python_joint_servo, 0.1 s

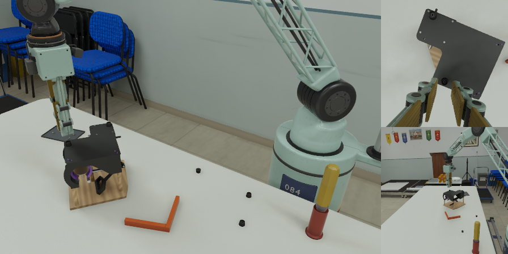R joints 45 35 86 0 59 -23, 620 -590 999, -1 -1 -100, 37 93 -1, 29. Torso joints 6. Base. Camera 1096 162 1461, -73 -48 -49, -56 83 2
arm.servo_j([0.783, 0.606, 1.509, -0.006, 1.024, -0.399])
arm.gripper.move(0.029)
torso.move(0.006)
base.move(0.000, 0.000, 0.000)

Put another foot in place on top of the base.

arm.servo_j([0.783, 0.603, 1.501, -0.006, 1.036, -0.399])
